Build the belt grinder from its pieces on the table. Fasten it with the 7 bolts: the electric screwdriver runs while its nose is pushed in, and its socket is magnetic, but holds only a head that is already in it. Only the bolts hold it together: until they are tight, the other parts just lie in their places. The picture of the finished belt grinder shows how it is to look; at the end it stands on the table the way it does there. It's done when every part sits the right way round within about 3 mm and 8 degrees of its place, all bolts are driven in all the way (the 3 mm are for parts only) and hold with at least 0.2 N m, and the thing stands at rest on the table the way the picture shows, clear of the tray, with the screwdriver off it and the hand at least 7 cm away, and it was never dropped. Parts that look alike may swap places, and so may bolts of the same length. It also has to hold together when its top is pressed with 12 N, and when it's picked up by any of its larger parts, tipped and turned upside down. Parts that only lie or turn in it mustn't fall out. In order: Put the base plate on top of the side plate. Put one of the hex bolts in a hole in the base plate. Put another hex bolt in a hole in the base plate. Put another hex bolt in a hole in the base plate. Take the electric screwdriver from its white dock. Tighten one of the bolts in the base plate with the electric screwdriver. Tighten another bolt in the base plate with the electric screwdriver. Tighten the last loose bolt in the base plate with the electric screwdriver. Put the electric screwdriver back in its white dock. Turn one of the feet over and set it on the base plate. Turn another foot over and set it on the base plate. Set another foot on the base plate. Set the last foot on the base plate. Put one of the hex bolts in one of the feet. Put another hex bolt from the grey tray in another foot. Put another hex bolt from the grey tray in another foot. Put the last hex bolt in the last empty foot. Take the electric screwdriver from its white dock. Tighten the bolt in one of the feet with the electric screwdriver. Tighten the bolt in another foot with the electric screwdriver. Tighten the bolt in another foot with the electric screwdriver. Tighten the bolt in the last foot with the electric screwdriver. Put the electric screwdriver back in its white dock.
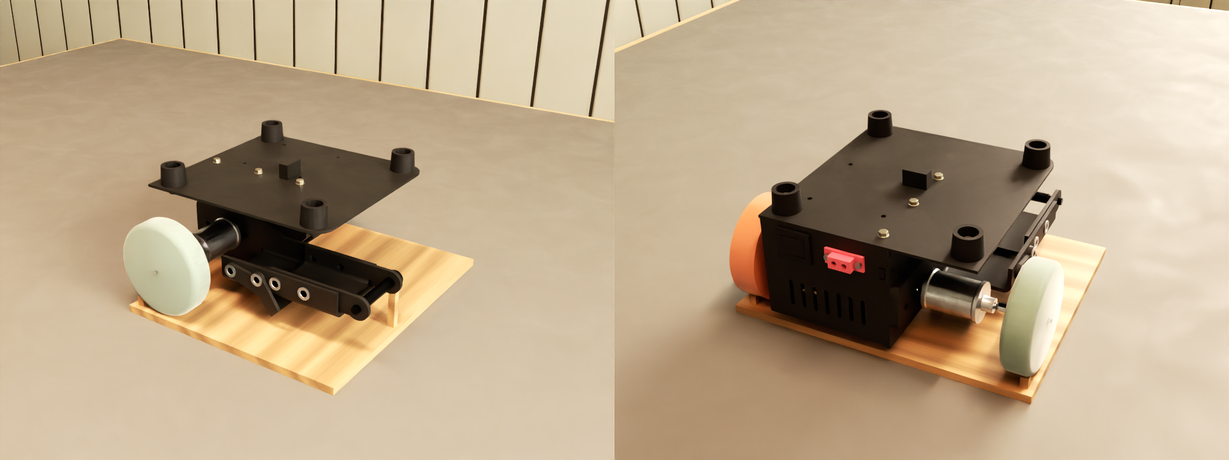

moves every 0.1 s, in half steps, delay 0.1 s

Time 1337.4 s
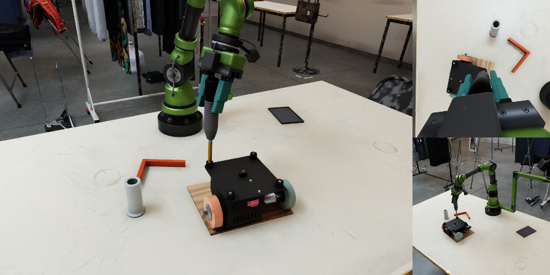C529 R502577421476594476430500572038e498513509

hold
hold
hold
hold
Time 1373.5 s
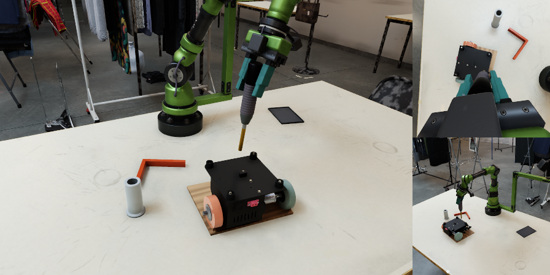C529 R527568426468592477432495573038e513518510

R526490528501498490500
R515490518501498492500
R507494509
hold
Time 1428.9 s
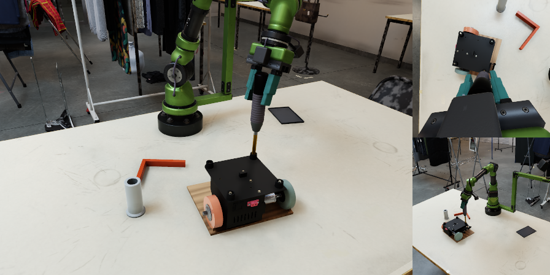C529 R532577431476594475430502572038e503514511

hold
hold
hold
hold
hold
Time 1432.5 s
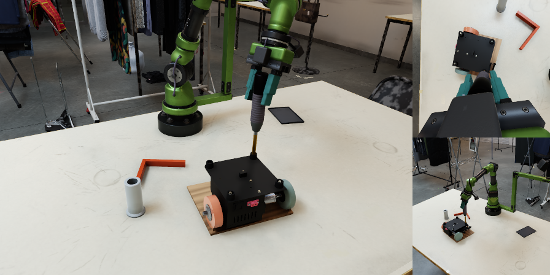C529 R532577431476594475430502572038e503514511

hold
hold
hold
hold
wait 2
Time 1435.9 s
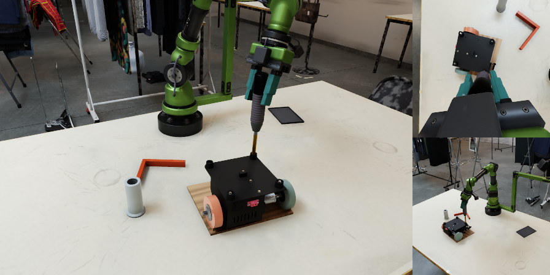C529 R532577431476594475430502572038e503514511

hold
hold
hold
hold
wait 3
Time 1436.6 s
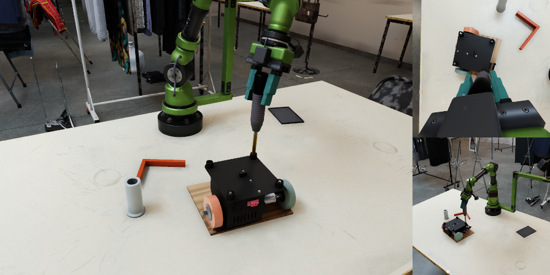C529 R532577431476594475430502572038e503514511

hold
hold
hold
hold
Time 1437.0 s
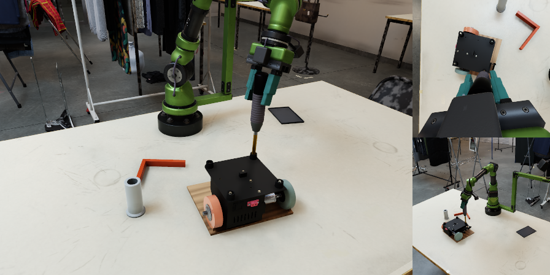C529 R532577431476594475430502572038e503514511

hold
hold
hold
hold
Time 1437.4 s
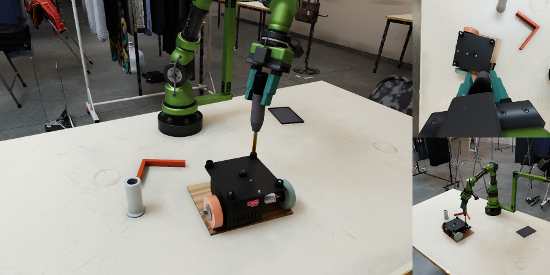C529 R532577431476594475430502572038e503514511

hold
hold
hold
hold
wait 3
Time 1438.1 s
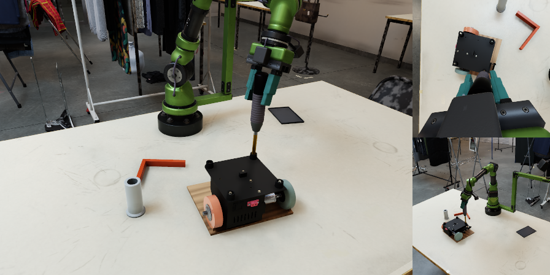C529 R532577431476594475430502572038e503514511

hold
hold
hold
hold
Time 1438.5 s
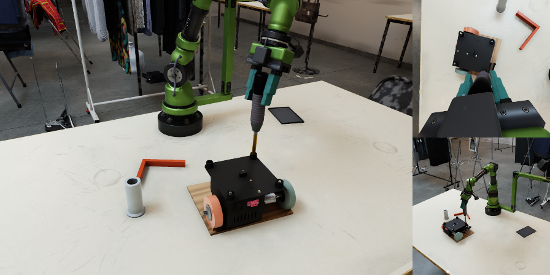C529 R532577431476594475430502572038e503514511

hold
hold
hold
hold
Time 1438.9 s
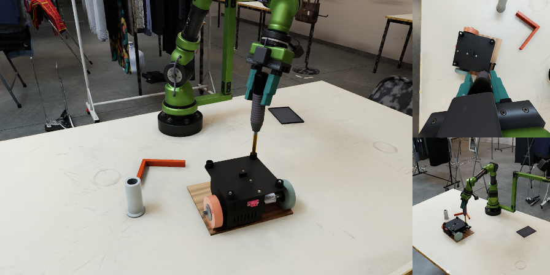C529 R532577431476594475430502572038e503514511

hold
hold
hold
hold
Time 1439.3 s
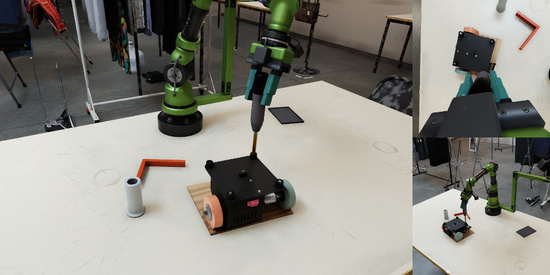C529 R532577431476594475430502572038e503514511

hold
hold
hold
hold
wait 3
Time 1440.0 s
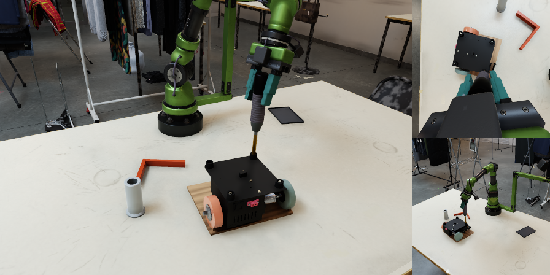C529 R532577431476594475430502572038e503514511

hold
hold
hold
hold
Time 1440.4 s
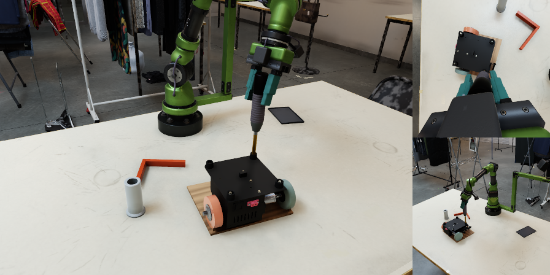C529 R532577431476594475430502572038e503514511

hold
hold
hold
hold
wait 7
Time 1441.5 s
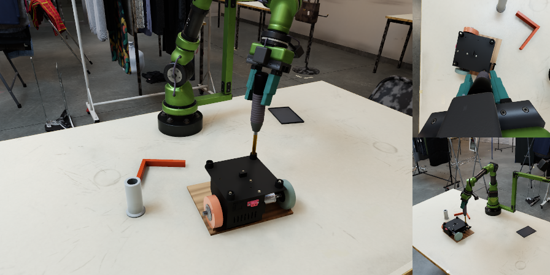C529 R532577431476594475430502572038e503514511

hold
hold
hold
hold
hold
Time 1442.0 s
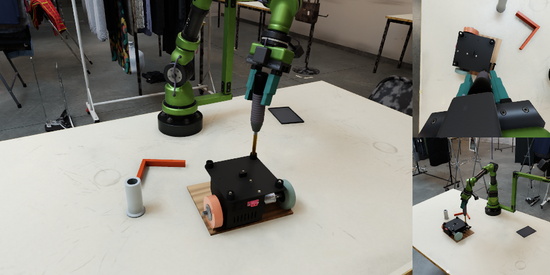C529 R532577431476594475430502572038e503514511

hold
hold
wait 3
R500502502
R500498502
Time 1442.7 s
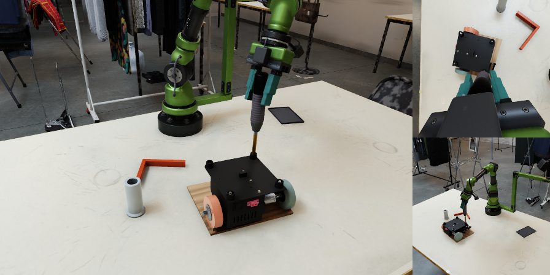C529 R532577431476594475430502572038e503514511

R500490500
R502480498
R504468489502498502500
R511466478502496500500
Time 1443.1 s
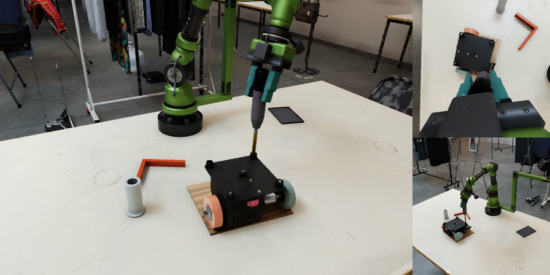C529 R532574431476594475430501572038e503515511

R518470461504494499500
R526474446502492502500
R529484433500488502500
R528490429498484500500
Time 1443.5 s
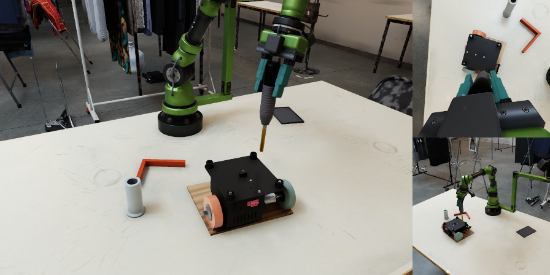C529 R536568423477594477427499569038e510519504

R526490429498482500500
R522490432496482499500
R516494441496482499500
R511496454498486498500
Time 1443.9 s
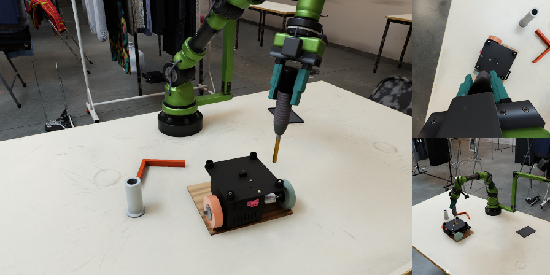C529 R542567406480594472418500558038e517528490

R510496470498490498500
R506496483
R503496492
hold
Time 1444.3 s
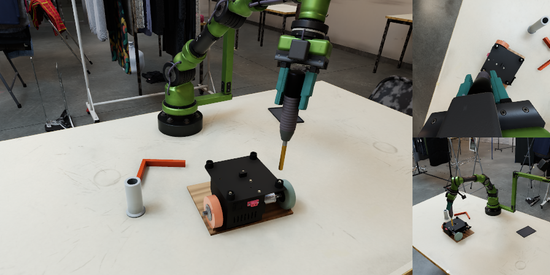C529 R543566400482594470415501553038e517533484

hold
R500498502
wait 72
R500504500
R500512500
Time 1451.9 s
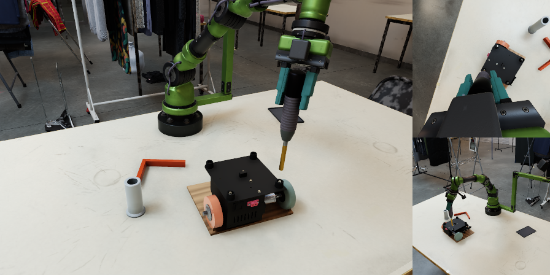C529 R543566400482594470415501553038e518533483

R502522502
R502530502
R502526502
R500514502
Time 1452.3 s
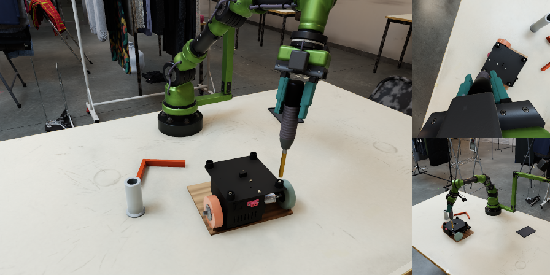C529 R544571400482594470415501553038e518532485

R500504502
R500500500
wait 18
R500498498
hold
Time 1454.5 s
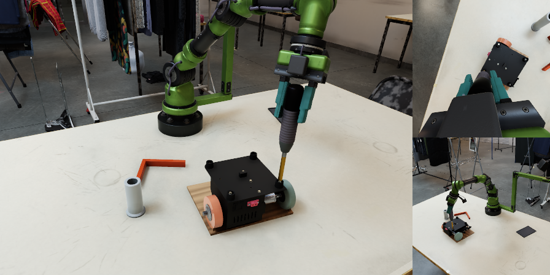C529 R544573400482594470415501553038e519532486

hold
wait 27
R500500502
R500502502
hold
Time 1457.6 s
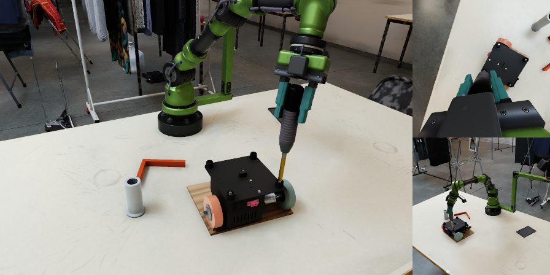C529 R544573400482594470415501553038e519532486

R500500500
hold
R500500502
R501498504
R501498506
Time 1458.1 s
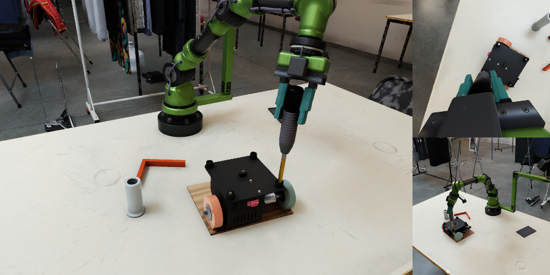C529 R544574400482594470415501553038e519532486

hold
hold
hold
hold
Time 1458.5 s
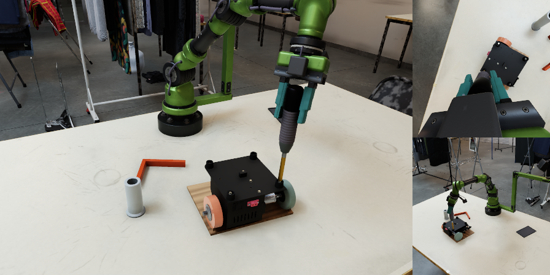C529 R544574401482594470415501553038e519531487

hold
hold
hold
hold
hold
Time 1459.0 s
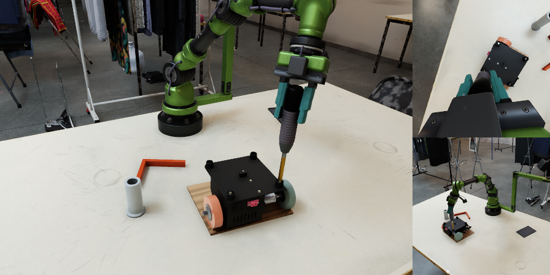C529 R544574401482594470415501553038e519531487

hold
hold
hold
hold
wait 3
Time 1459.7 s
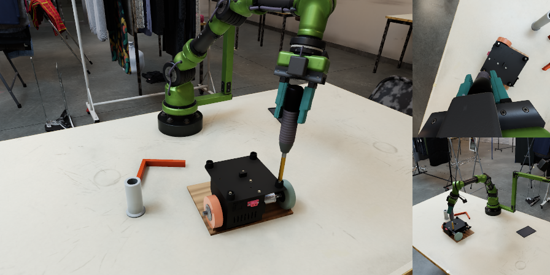C529 R544574401482594470415501553038e519531487

hold
hold
R500498498
R497498496
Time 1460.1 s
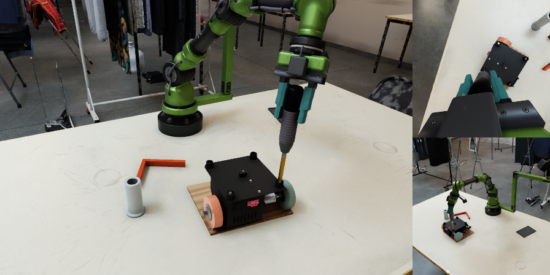C529 R544574401482594470415501553038e519531487

R497498496
R500498498
hold
hold
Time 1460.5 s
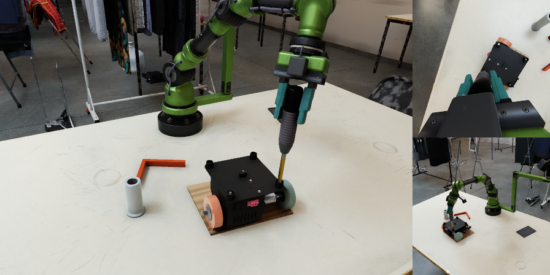C529 R544574400482594470415501553038e519532486

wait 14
R500500500
R500504500
R500506500
R500508502500500500500
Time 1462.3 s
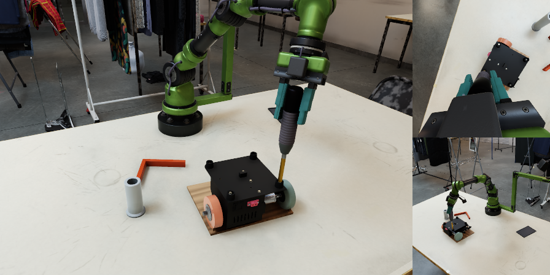C529 R544574400483594470415501553038e519532486

R500508500
R500508500
hold
hold
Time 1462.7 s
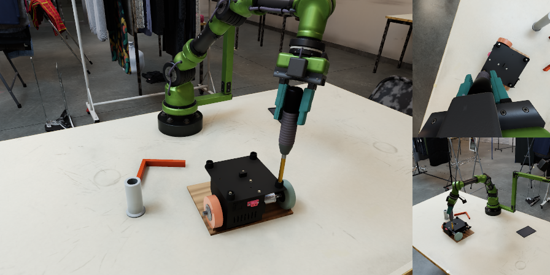C529 R544575401483594470415501553038e519532487

R500506500
R500508500
R500508500
R500508500
